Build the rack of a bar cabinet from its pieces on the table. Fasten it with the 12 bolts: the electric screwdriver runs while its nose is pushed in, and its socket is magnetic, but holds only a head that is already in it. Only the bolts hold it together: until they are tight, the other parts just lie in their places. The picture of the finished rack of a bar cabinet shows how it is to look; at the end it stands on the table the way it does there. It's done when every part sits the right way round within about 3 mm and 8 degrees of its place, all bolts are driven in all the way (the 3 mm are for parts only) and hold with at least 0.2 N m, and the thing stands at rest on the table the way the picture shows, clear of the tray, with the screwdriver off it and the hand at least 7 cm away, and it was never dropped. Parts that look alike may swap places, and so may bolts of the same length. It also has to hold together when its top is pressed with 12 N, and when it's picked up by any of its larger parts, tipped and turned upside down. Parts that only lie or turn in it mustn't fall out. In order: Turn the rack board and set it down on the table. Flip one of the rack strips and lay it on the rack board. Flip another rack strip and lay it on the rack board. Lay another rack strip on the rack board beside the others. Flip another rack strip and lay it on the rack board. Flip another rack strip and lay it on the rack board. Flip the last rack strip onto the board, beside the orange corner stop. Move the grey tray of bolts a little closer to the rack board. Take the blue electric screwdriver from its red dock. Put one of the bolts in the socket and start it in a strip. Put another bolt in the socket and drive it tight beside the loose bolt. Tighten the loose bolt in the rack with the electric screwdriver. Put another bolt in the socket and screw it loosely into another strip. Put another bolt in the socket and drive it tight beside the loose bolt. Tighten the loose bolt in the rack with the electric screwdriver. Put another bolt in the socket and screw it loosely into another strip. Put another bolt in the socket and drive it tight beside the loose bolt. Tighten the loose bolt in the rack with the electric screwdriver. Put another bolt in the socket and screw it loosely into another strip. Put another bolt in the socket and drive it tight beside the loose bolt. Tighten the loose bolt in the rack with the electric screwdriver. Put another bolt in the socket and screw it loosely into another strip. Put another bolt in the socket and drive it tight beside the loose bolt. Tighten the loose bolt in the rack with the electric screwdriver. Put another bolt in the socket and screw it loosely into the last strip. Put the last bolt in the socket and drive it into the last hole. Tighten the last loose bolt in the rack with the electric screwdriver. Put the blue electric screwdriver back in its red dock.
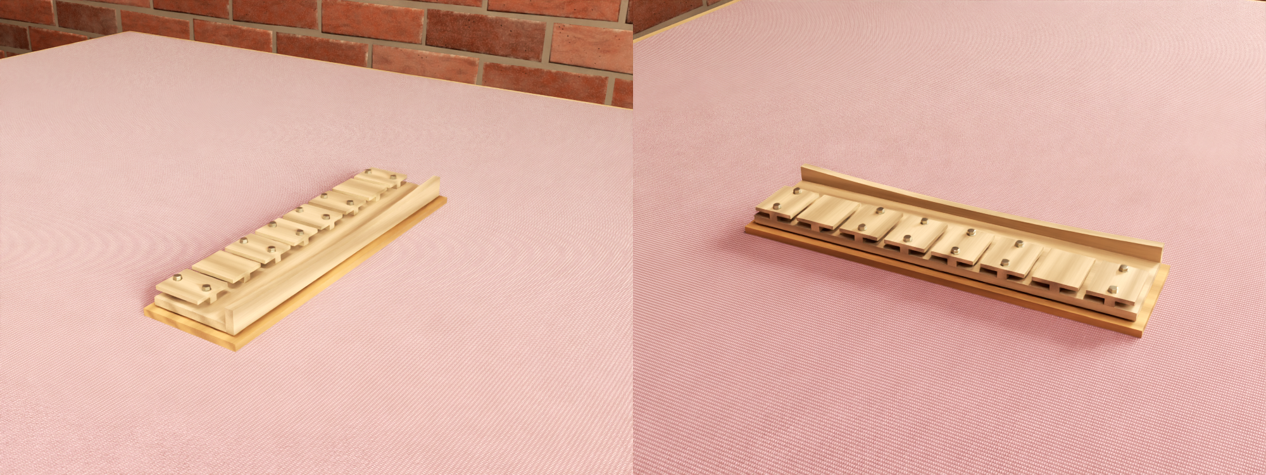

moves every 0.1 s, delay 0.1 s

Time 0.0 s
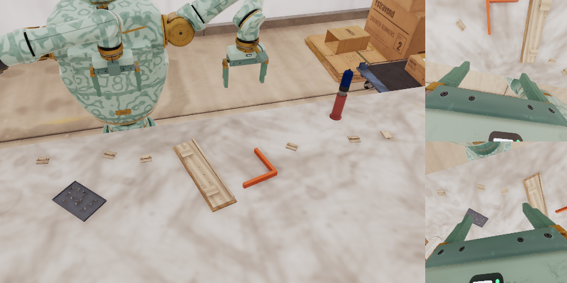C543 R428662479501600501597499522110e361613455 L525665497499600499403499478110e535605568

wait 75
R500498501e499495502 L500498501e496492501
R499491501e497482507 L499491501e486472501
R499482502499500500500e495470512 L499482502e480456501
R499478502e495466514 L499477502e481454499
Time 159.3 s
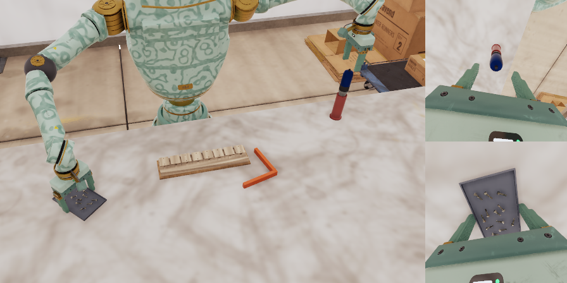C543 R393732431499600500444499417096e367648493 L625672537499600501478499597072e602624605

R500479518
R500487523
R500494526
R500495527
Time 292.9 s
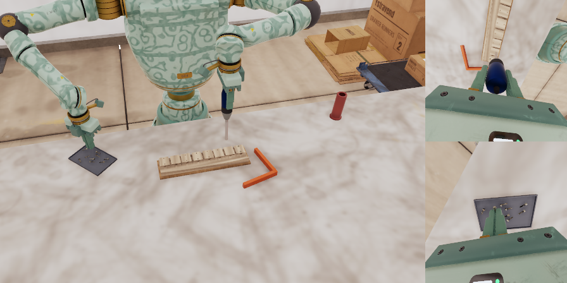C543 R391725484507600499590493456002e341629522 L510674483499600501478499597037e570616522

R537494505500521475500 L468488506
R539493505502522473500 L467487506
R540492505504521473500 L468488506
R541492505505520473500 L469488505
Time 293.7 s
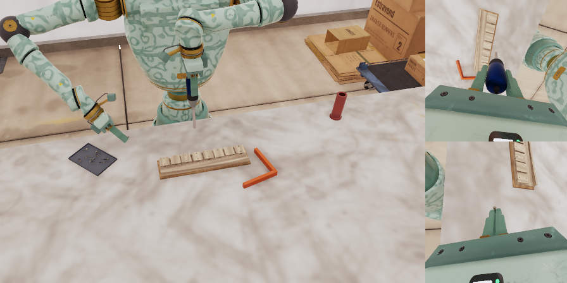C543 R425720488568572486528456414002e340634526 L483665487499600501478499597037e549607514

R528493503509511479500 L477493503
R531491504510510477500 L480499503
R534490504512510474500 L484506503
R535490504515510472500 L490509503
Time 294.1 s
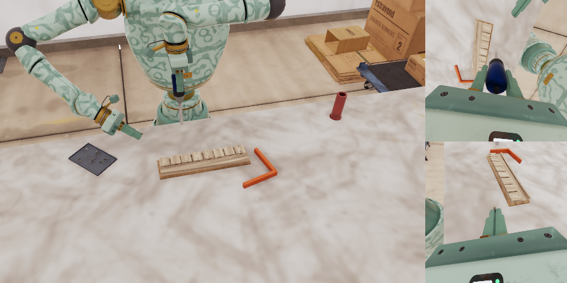C543 R438717489585549482500465406002e341645529 L473663488499600501478499597037e540604512

R535490503516508471500e518549521 L497508502
R536490502514506474500 L500504501
R537492502512504479500
R539495499508502486500
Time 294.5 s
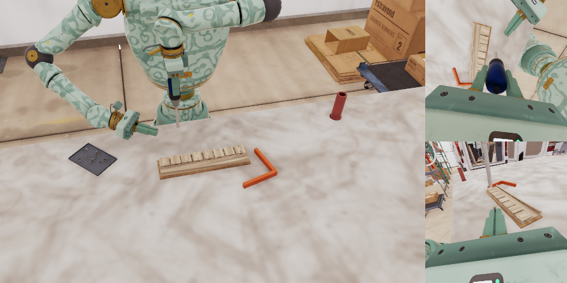C543 R452713490596519479481488402002e348665536 L470666489499600501478499597037e538606512

R539498496
R530499496
R518499497
R508500499
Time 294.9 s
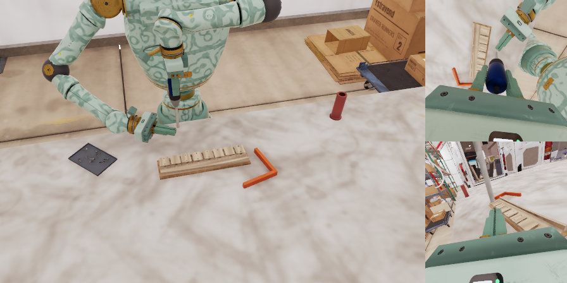C543 R468711489597505478478501402002e359676534 L470666489499600501478499597037e538606512

R503499501
hold
hold
hold
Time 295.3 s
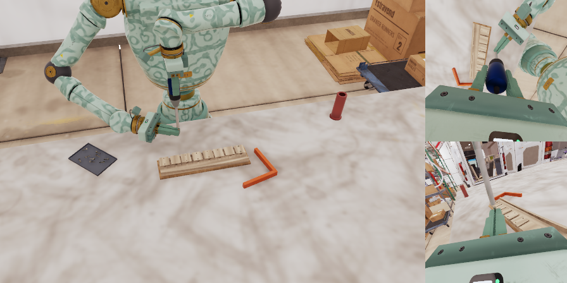C543 R471711489597506478478501403002e360677533 L470666489499600501478499597037e538606512

R500500500
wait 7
L501500501
L501502500
L501503500
L500503500
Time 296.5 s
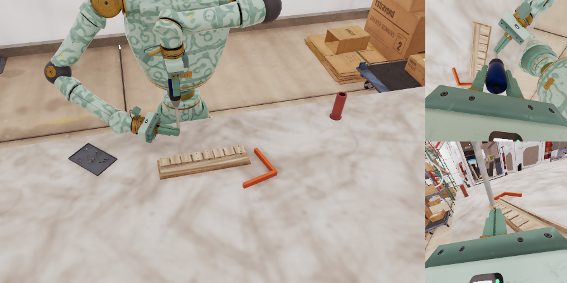C543 R471711489597506478478501403002e360677533 L470667489499600501478499597037e539607512

L500503500
L500504500
L500504501
L500506501
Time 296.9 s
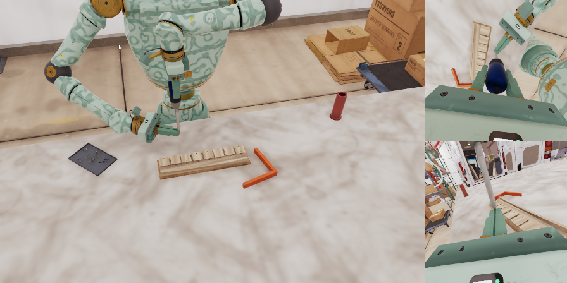C543 R471711489597506478478501403002e360677533 L470669489499600501478499597037e539608511

L500506501
hold
hold
hold
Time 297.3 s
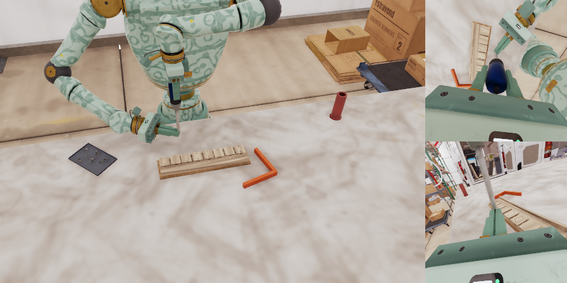C543 R471712489597507478478501403002e360677533 L470670489499600501478499597037e539609511

L500501501
L500498500
L500497500
hold
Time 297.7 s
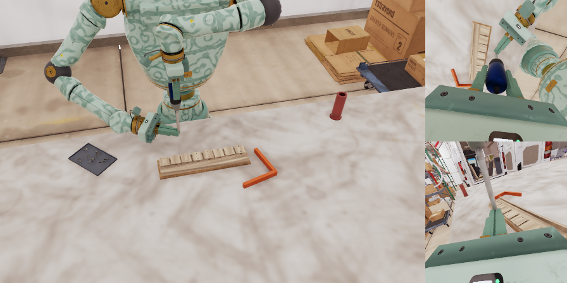C543 R471711489597506478478501403001e360677533 L470670489499600501478499597037e538609511

L500500501
hold
hold
hold
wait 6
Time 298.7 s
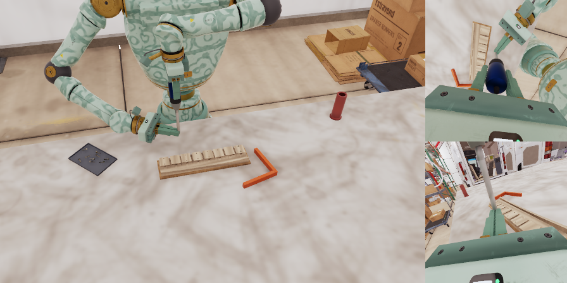C543 R471711489597506478478501403001e360677533 L470670489499600501478499597037e539609511

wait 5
R500499501500500500540 L500499501
R500499501500500500540 L500497500
R500500500500500499540 L502494499
R500502499500500500519 L507489498
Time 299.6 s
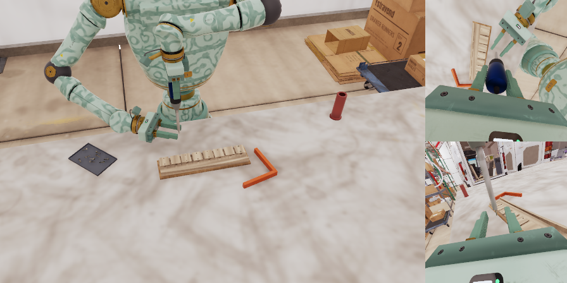C543 R471711489597506478478501403041e360677533 L470669489499600501478499597037e539609511

R507504498500497504500 L516490496
R521507495500492511500 L526496492
R531508492500489517500 L533503489
R533508491499488519500 L536505488
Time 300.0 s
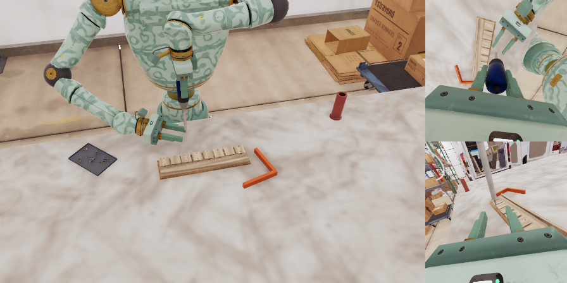C543 R477713487598515485485499401041e363675526 L479667486499600501478499597037e544607513

R532507492499487519500 L535505488
R531507492500486520500 L533506488
R530507490500486520500 L534507487e522513507
R530508490500485520500 L535508488
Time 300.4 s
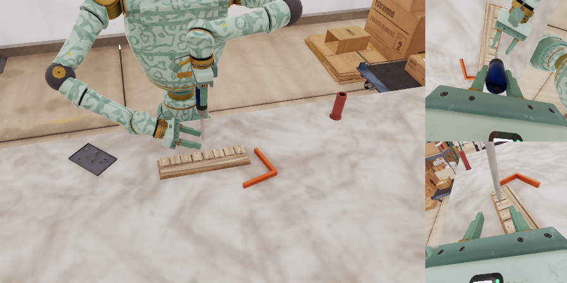C543 R491717484591541504505498400056e377659499 L494670480499600501478499597037e555611515

R527508492500487517500e563457468 L532511490
R523509493499492511500 L525518494
R517509496 L514519497
R509508500 L504514499
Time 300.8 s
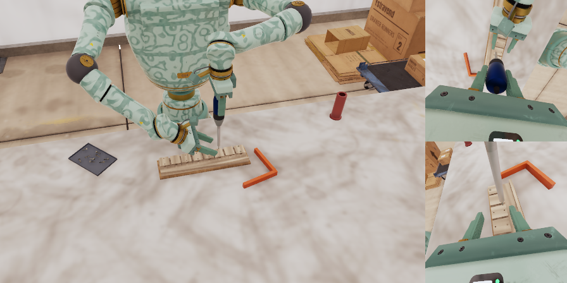C543 R501721480580558517520500402056e402643486 L505676476499600501478499597037e564618518

R503506501 L500508501
hold
hold
hold
